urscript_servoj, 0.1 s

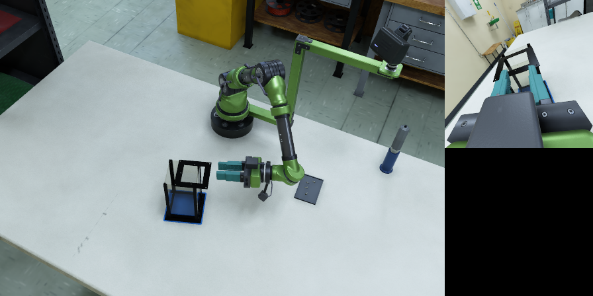R joints -54 42 -7 96 -108 128 106, 375 145 204, 36 -93 -8, -92 -34 -20, 34. Camera 1149 536 1326, -58 -29 -76, -46 89 1
servoj([-0.9508, 0.7247, -0.1153, 1.6728, -1.8930, 2.2312, 1.8482])
rq_move(162)

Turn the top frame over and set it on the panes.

servoj([-0.9685, 0.8713, -0.1359, 1.6521, -2.0143, 2.3461, 1.7126])
